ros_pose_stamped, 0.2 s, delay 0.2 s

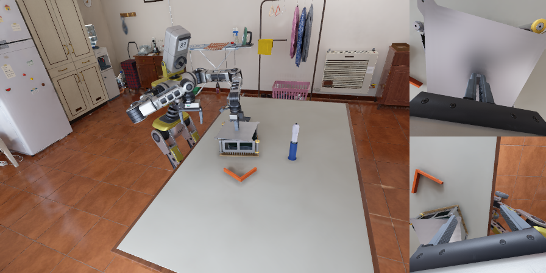R 371 -230 272, 0 0 -100, -87 -50 0, 97. L 497 34 132, 5 3 -100, -29 96 2, 8. Base. Camera 1194 -1060 873, -57 64 -52, 78 62 -9
right_pose: {position: {x: 0.3712, y: -0.2295, z: 0.2724}, orientation: {x: 0.866, y: -0.499, z: -0.001, w: 0.001}}
right_gripper: {position: 0.0974}
left_pose: {position: {x: 0.4973, y: 0.0344, z: 0.1321}, orientation: {x: -0.144, y: 0.989, z: 0.014, w: 0.026}}
left_gripper: {position: 0.0077}
base: {forward: 0.0000, left: 0.0000, turn_left: 0.000}

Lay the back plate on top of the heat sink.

right_pose: {position: {x: 0.3709, y: -0.2294, z: 0.2726}, orientation: {x: 0.866, y: -0.499, z: -0.001, w: 0.001}}
left_pose: {position: {x: 0.4985, y: 0.0366, z: 0.1373}, orientation: {x: -0.168, y: 0.986, z: -0.004, w: -0.001}}
left_gripper: {position: 0.0058}
